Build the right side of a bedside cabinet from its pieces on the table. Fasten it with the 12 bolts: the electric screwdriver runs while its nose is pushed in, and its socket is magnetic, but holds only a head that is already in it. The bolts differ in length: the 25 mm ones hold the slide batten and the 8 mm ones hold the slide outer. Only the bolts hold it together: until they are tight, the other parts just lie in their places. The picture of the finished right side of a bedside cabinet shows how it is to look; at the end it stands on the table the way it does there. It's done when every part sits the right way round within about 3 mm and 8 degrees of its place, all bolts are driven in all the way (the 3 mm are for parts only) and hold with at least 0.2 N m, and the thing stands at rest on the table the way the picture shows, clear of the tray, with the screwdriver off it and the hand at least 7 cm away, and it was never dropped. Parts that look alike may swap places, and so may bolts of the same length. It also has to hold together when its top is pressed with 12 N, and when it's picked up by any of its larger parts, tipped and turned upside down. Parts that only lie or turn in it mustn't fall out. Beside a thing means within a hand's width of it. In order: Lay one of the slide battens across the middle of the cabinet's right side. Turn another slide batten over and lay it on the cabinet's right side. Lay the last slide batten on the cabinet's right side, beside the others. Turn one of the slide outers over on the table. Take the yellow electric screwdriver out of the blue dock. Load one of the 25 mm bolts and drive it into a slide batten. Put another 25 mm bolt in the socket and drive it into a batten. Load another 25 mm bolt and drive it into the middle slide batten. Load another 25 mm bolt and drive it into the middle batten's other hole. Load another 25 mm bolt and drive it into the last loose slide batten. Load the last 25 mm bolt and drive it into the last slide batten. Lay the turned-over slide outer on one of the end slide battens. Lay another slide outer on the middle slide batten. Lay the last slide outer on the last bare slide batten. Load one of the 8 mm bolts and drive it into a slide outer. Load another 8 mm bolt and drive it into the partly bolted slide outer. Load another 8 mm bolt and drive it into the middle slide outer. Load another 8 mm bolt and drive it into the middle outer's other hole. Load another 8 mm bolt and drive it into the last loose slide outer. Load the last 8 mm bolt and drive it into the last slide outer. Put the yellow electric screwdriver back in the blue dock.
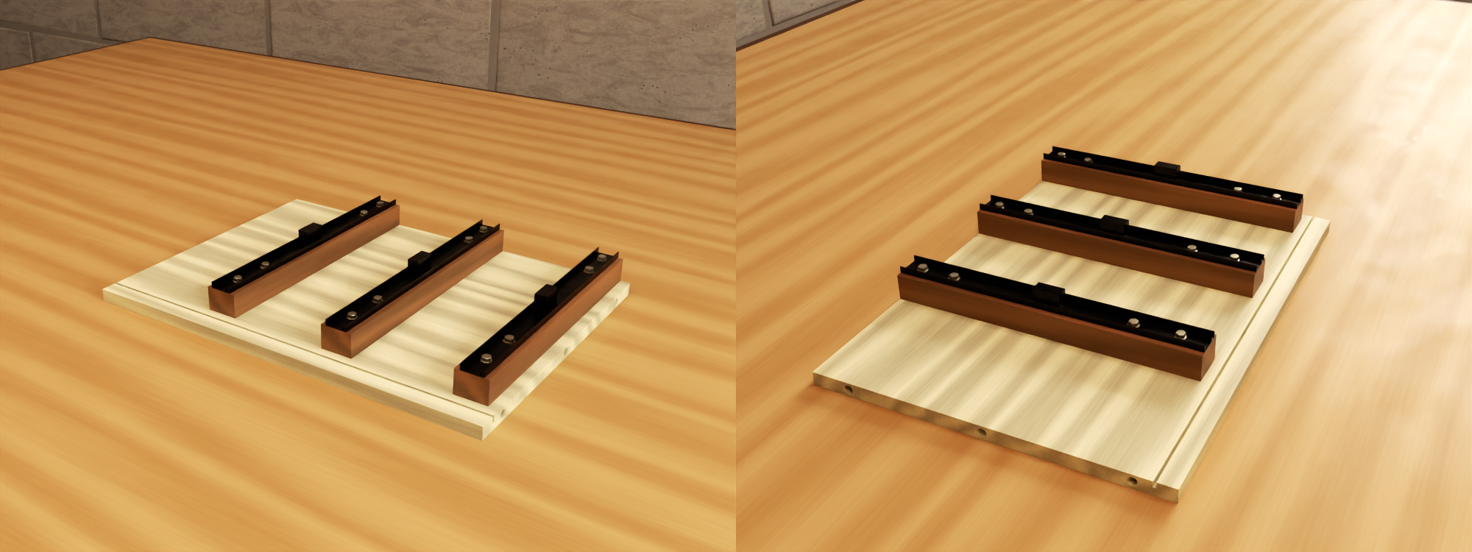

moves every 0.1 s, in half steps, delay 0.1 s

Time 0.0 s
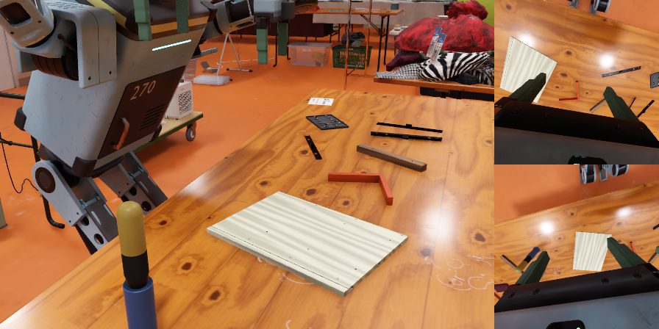C522 R460527469500600500541500591110e389481441 L511546524500600500542500591110e531514595

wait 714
R500498500 L500498500
R500490500 L500488500e501504494
R497472501e500482496 L500472500
R497458501498500499500e501470494 L499458502498500499500e496486491
R497448501e499456497 L497448501
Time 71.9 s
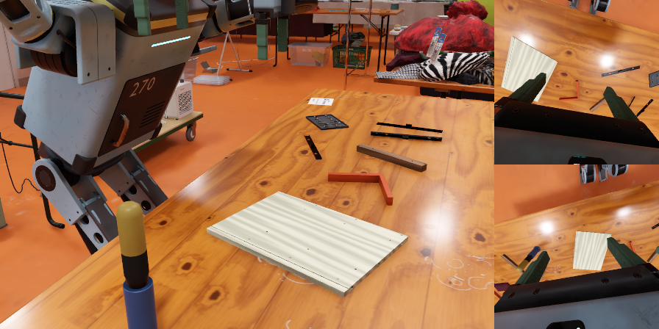C522 R460522469500600499541500591110e389477440 L511542524500600500541500591110e531512593

R500442500e497442501 L498442499
R500448500e497440501 L500448500501500498500e491466492
R502458501e499446497 L500458500
R503476499e501462494 L501478498502500501500e494490494
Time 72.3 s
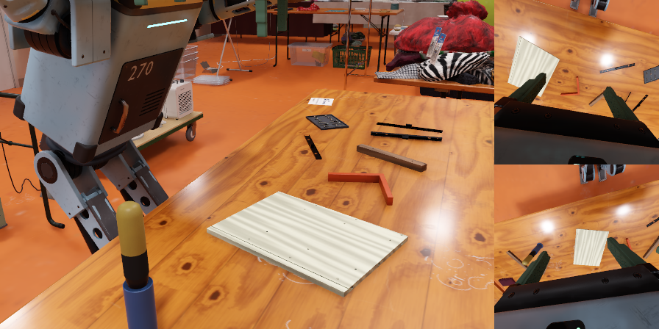C522 R459511470501600499541501591110e388469441 L511531524501600499542500591110e530505593

R504494498502500501500 L503494499501500503500
L503506499
hold
hold
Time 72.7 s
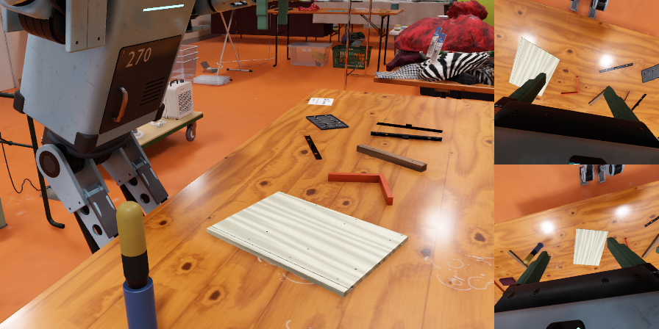C522 R460509469499600500541500591110e389464440 L511529523499600500542500591110e529505592

hold
hold
hold
R499500497500502500500
R497500493500506500500
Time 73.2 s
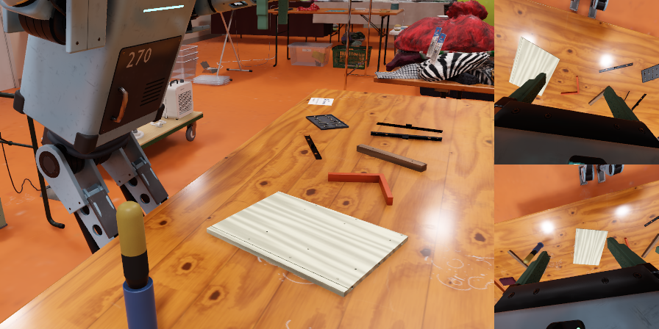C522 R460509469500600500541500591110e389464441 L511528524500600500542500591110e529504592

R496500488499510497500
R494500482499516497500
R491500476499524497500
R488500469502530497500e472508497
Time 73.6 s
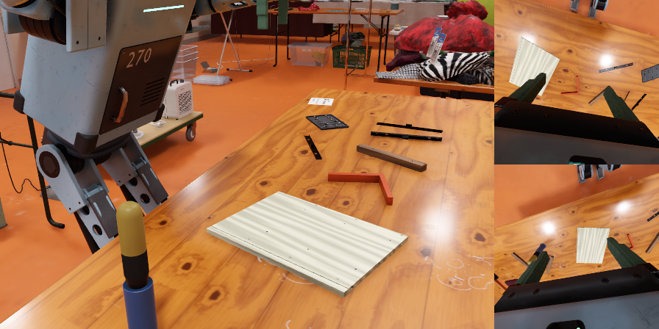C522 R459509467501600499548500588110e387465440 L511528524500600500542500591110e529504592

R484502465503534495500
R482504461501538494500
R479508457502542497500e464522494
R477510453505548496500
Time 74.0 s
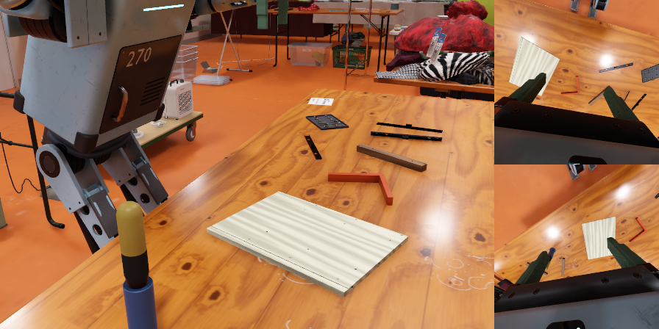C522 R456509459505600500569497573110e380469438 L511528524500600500542500591110e529504592

R475514452506552494500e457532493
R474518454508554495500
R474522454509556496500e461540491
R475528457511558497500
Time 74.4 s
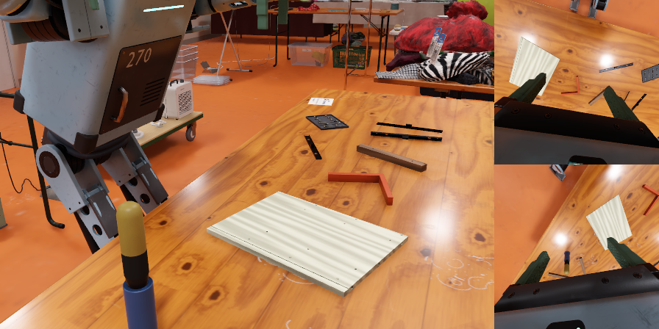C522 R450512449509600503591491541110e371476436 L511528524500600500542500591110e529504592

R475534459511558497500
R481538463513558498500e472554485
R485542467516558500500
R489548475517558503500
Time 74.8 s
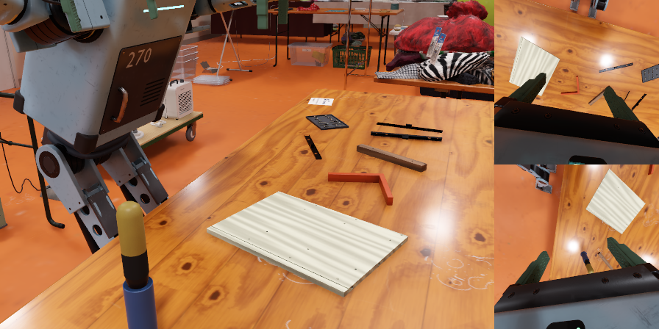C522 R445521439514599508599487492110e363490432 L511528523500600500542500591110e529504592

R495552481517556503500e491562483
R501552487517554506500e501566479
R509554494517552506500e510564480
R516554500516548508500e517560480
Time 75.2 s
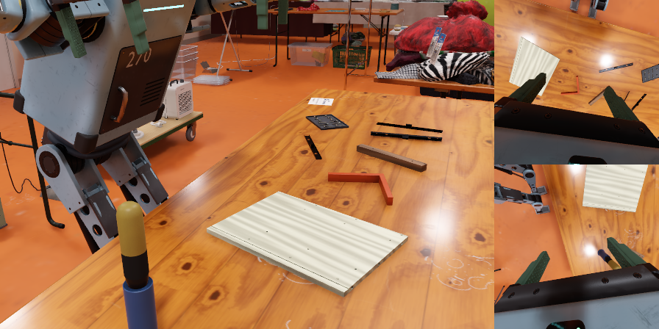C522 R444530436516598514589492455110e362501430 L511528524500600500542500591110e529504592

R522550506515546509500e526556481 Le499504497
R526548511513544513500
R530548516511540513500
R534540521509538512500e544542482
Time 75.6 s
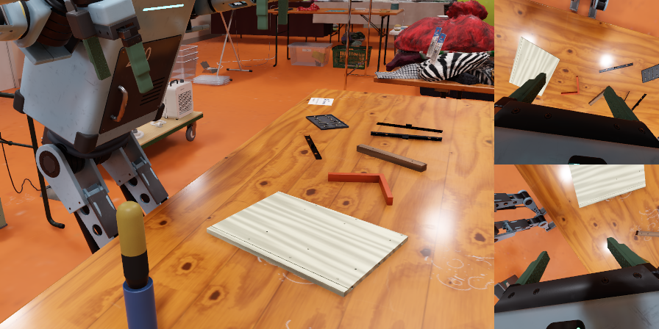C522 R449542437515597520567505426110e367513425 L511529524500600500542500591110e529505592

R537536524506536513500e550536483
R537534524503534514500e552526484 Le501502498
R537530527501532514500e552518487
R538520530498534515500e558512486
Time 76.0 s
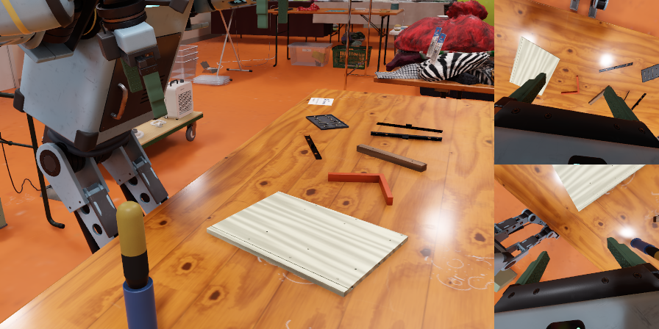C522 R456551441511597522545515412110e377520422 L511528523500600500542500591110e529504592

R536514526494530510500
R529522525494526510500e549504492
R530512520492524509500e547492496
R526510518492522509500e546490497
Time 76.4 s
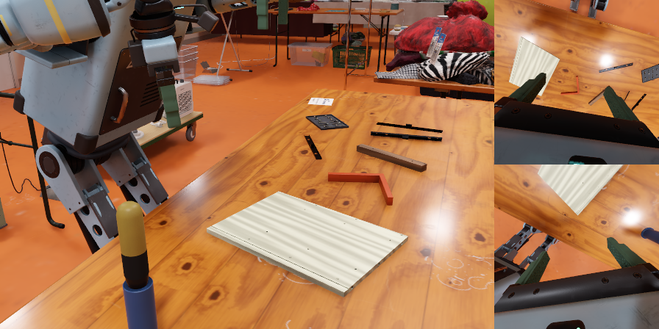C522 R464555447506598517522515404110e389522420 L511528524500600500542500591110e529505592

R523510516490520508500
R520510514489520507500e539490498
R519504511491518504500
R515502509491514504500e526486499
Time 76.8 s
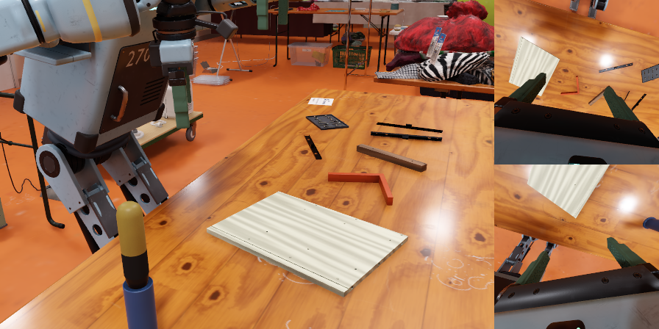C522 R470557451502600508503508400110e400520419 L511529524500600500542500591110e529505592

R512502507491512504500
R510502506492510502500e518486501
R507502504495508501500
R504500500496506500500
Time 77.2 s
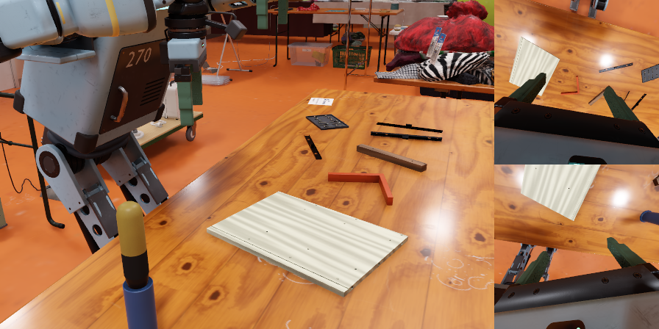C522 R472558453500600501495501400110e404517419 L511528524500600500542500591110e529504592

R502502501497504501500
hold
hold
hold
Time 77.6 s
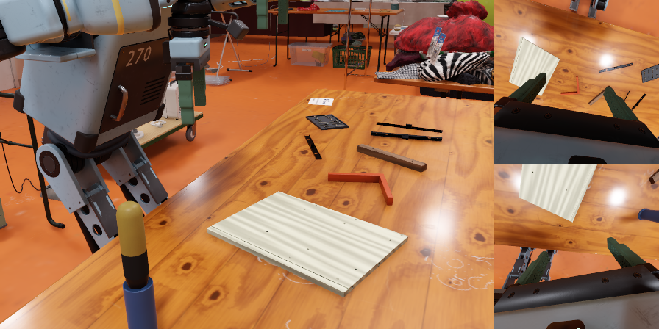C522 R473558453500600500492500400110e405517419 L511528524500600500542500591110e529504592

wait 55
R502504497500502500460 L501502503
R504512489500506500460 L503510514e505496519
R506524478500514500460 L510522527e510488541
R512536465500524500471e491508499 L520536545e514478567
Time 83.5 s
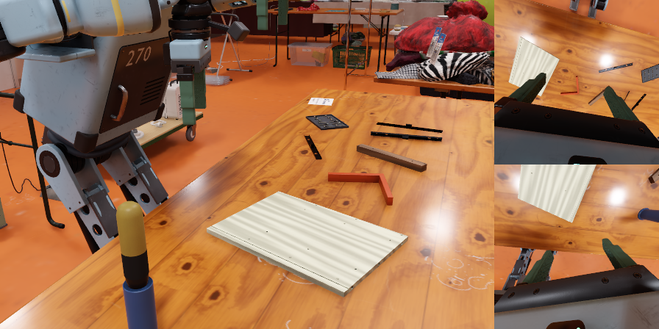C522 R473559451500600500489500401079e404518419 L511530525500600500542500591110e530503596

R517550452500532500500 L526548562e511476586
R520560440499540497500 L528550573e508480596
R517578433500546500500 L529564580
R516580430500548500500 L529566580
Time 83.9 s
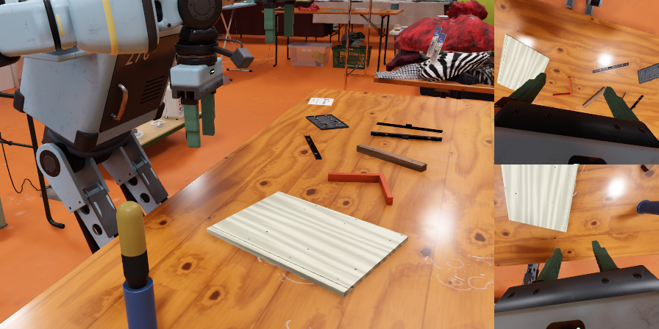C522 R476569442500600500467500405057e403519419 L516539537500600500541500591110e532500611

R519576430498546499500 L529562580e503536588
R519574430498546499500e512528500 L528562582
R518572431500546500500 L526562584
R523564432498546499500 L529556580
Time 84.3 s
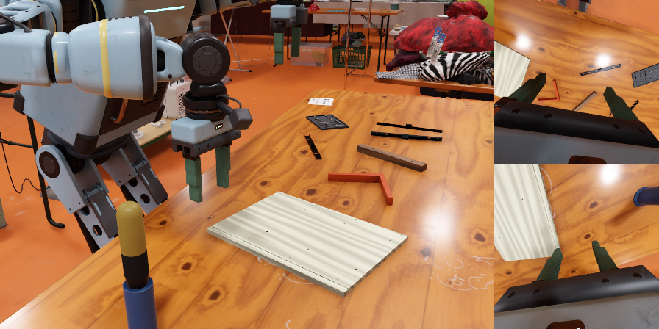C522 R480587427499600500437500423057e404526419 L522553555500600500542500591110e532508631

R518570439498542499500 L529566583
R517554452498534499500 L530564581
R513540463500526500500 L529566583
R511524478500516500500 L529562580
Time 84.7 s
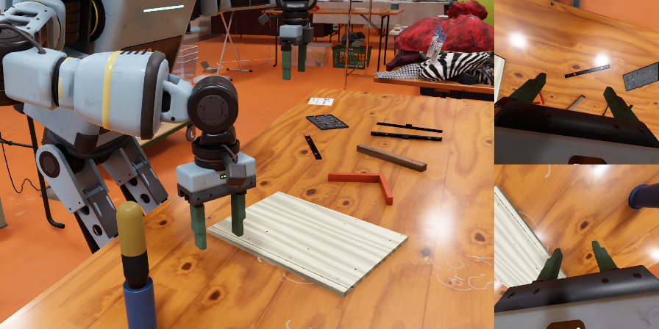C522 R485601412500600500415500448057e410531421 L529568575500600500542500591110e525518655

R506514487498510499500 L528556578
L523546566
L517536553
L514524534
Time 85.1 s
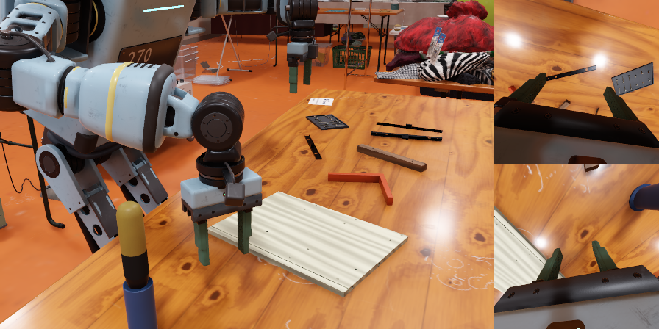C522 R486603410500600499412500453057e411532421 L535580590500600500542501591110e518522667

L507514519503500499500
L503506507
hold
hold
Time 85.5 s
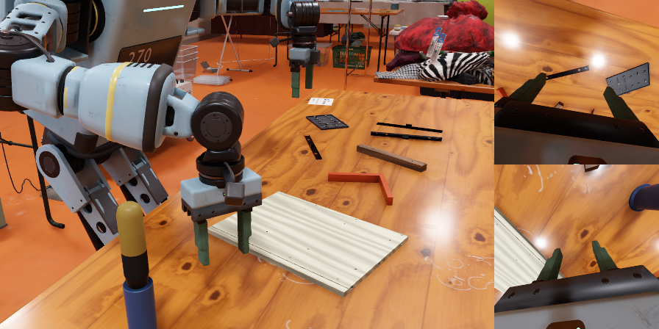C522 R486603410500600499412500453057e411532421 L536583594500600501542499591110e517523668

R500500500
hold
B501499500
B504495500
B509489500
B514483500
B518477500
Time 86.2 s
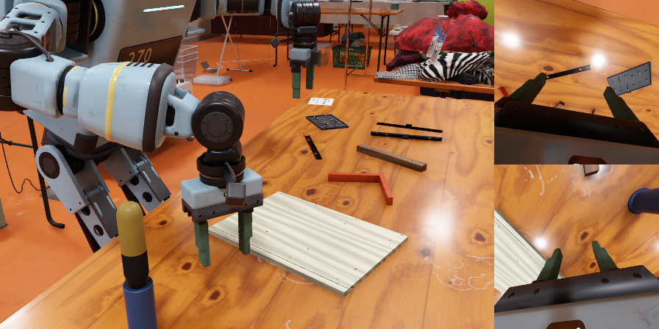C522 R486603408500600499412500453057e412532418 L537583592500600500542500591110e517523666

B522473500
B524470499
B526467499
B528465500
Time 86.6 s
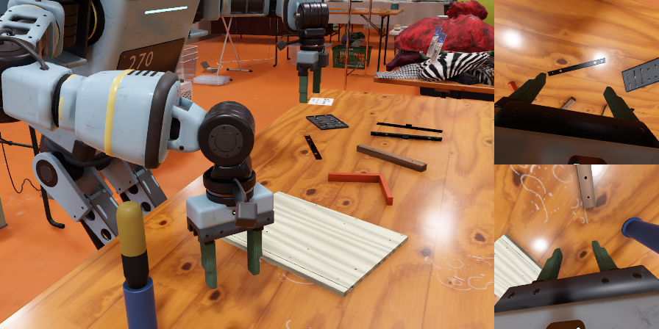C522 R490603393500600499412500453057e415532404 L541583577500600501542499591110e521523652

B529464500
B529464500
B528466499
B526468499
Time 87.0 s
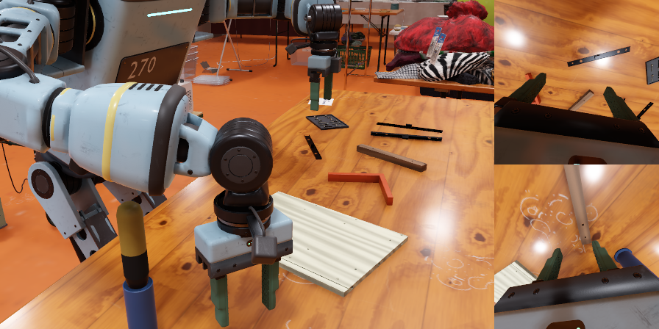C522 R495603374500600499412500453057e420532385 L546583558500600501542499591110e526523632

B523471500
B520475500
B516480500
B512485500
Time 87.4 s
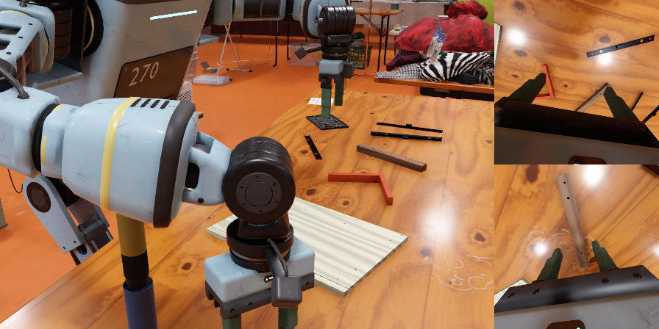C522 R499604357500600500412500453057e424532369 L550583541500600501542499591110e530523616

B507491500
B503496500
hold
hold
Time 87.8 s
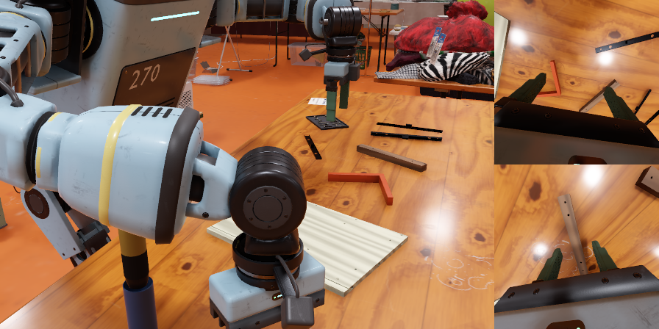C522 R500604352500600500412500453057e425532363 L551583536500600501542499591110e532523610

hold
hold
hold
hold
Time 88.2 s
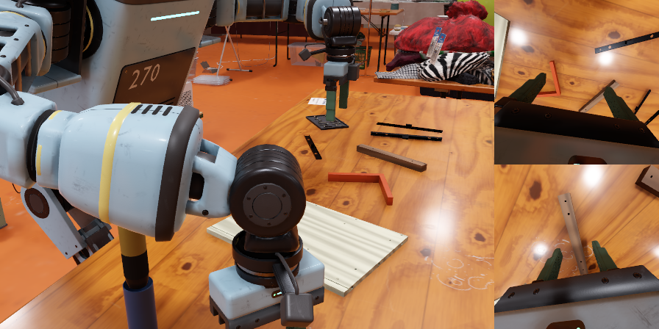C522 R500603352500600499412500453057e425532363 L551583536500600501542499591110e532523610

hold
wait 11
R500502500500500500487
R501510498
R503522499
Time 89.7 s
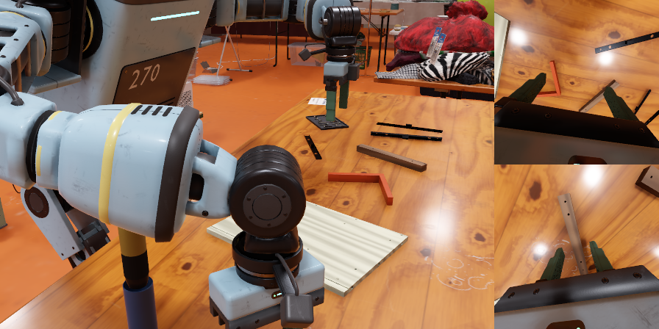C522 R500604352500600499412500453044e425532363 L551583536500600501542499591110e532523610

R505534499
R505540499
R503536499
R500528500
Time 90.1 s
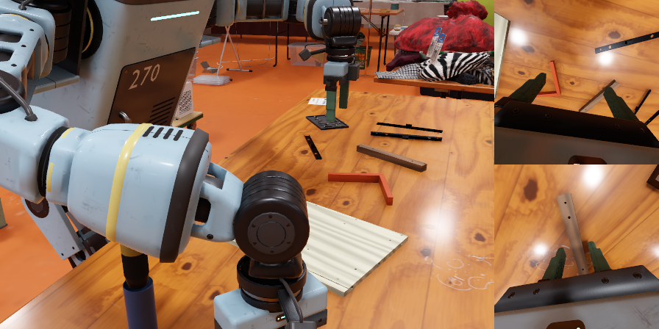C522 R501611352500600499412500453044e427535364 L551583536500600501542499591110e532523610

R499526497
R501526498
R502522501
R502514501
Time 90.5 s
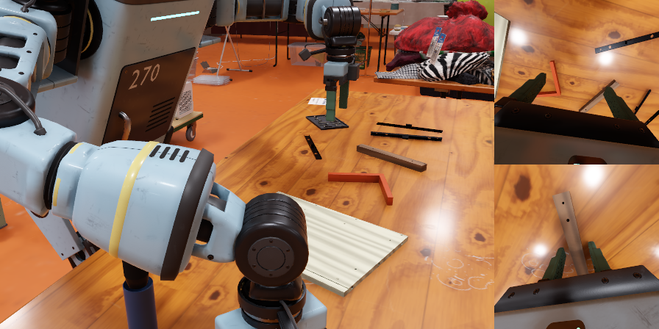C522 R501617352500600499412500453044e429537365 L551583536500600501542499591110e532523610

R500506500
hold
hold
R500500500500500500460
R500500500500500500460
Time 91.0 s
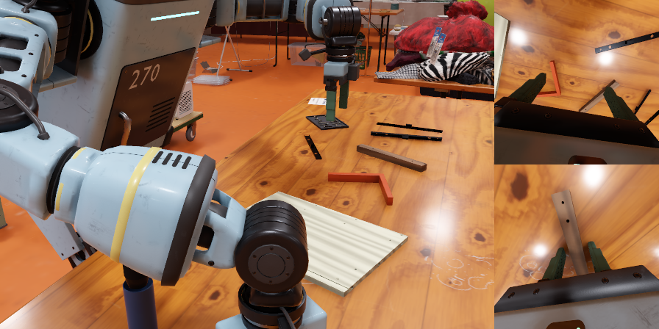C522 R501618352500600499412500453044e429538365 L551583536500600501542499591110e532523610

R500500500500500500461
hold
hold
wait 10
R500492500
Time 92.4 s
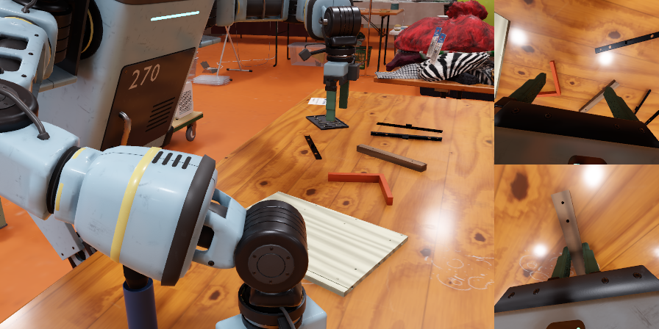C522 R501618352500600499412500453022e429538365 L551583536500600501542499591110e532523610

R500478500
R502458501500498500500
R504440505502496501500
R509438524502486501500
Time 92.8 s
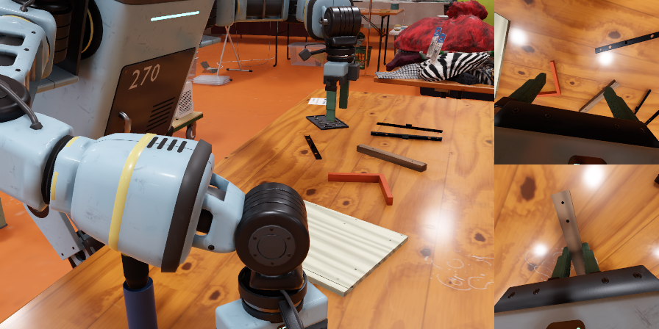C522 R501612352500600499412500452022e428536365 L551583536500600501542499591110e532523610

R518450555500470500500
R526468581500456500500
R532486594500448500500e529494506
R533496597502446501500
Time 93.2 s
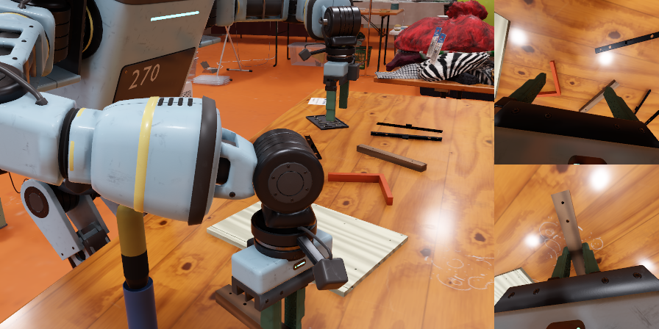C522 R506602365500600499427500432022e429533364 L551583536500600501542499591110e532523610

R531498596502444501500
R529500595500446500500
R532500594500448500500
R528500585500452500500
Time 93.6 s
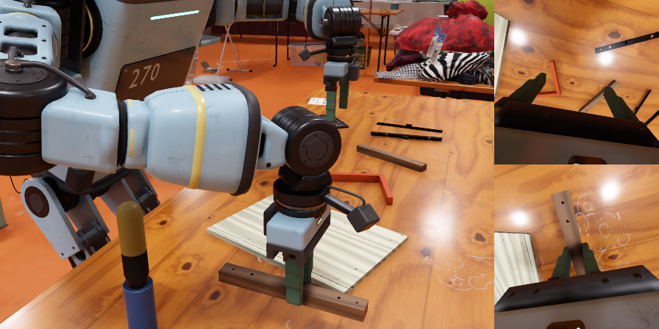C522 R513602386500600499460500408022e438533366 L551583536500600501542499591110e532523610

R521498569500462500500
R517498553503472499500
R512500538503478499500e525496508
R512500538500478500500
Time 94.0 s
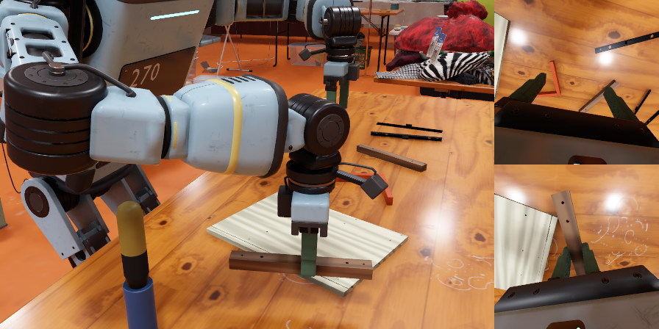C522 R517602400500600500486500401022e446535370 L551583536500600501542499591110e532522610

R515498549500474500500
R522496565500464500500
R527500579500456500500
R531498591500450500500
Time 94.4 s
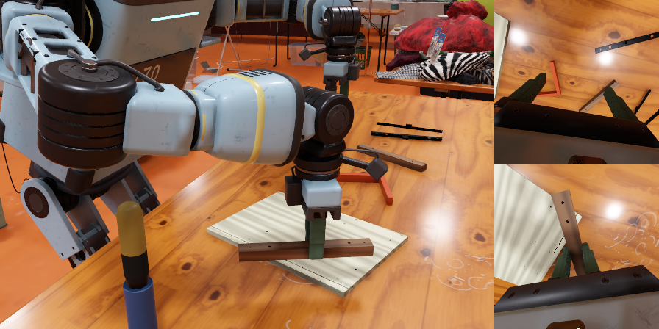C522 R521602412500600500510500401022e453535373 L551582536500600501542499591110e532523610

R532496594500446500500
R534496595500444500500
R534498595501446498500
R531504591501450498500
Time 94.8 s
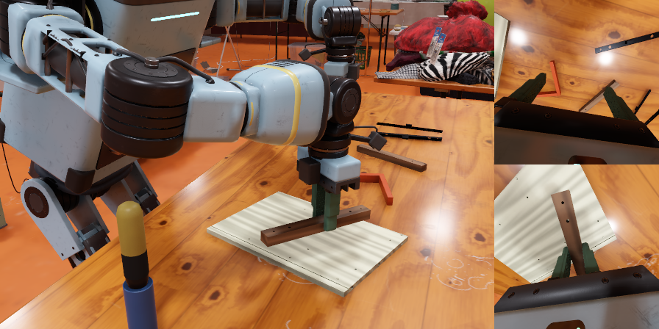C522 R528601432500600500549500413022e467536383 L551583536500600501542499591110e532523610

R526514581500456500500
R518530562500466500500
R511544537501480498500
R504546516501492498500
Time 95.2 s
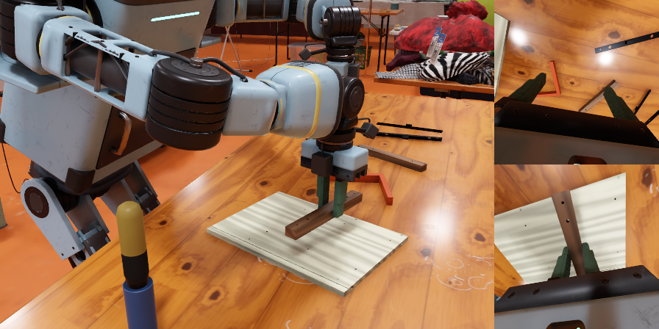C522 R533606448500600500572500431022e477538395 L551583536500600501542499591110e532523610

R501536503
R500520500
R498508499500500500500e502496501
hold
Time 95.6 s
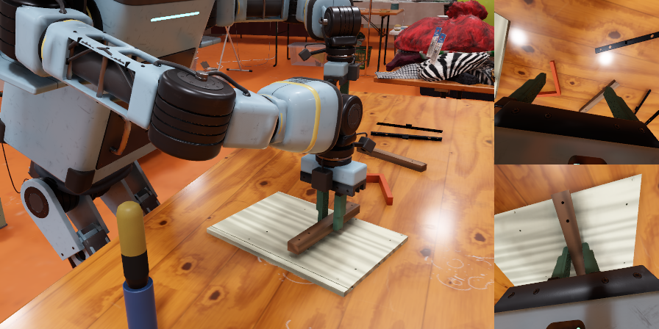C522 R534612449500600500574500432022e478542397 L551583536500600501542499591110e532523610

R500498500
hold
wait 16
R500508500
R500516500
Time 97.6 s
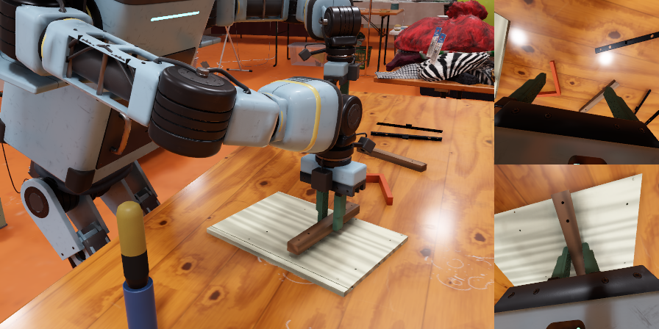C522 R534612449500600500574500432022e478541397 L551583536500600501542499591110e532523610

R500516500
R500510500
R498508499
R498508499
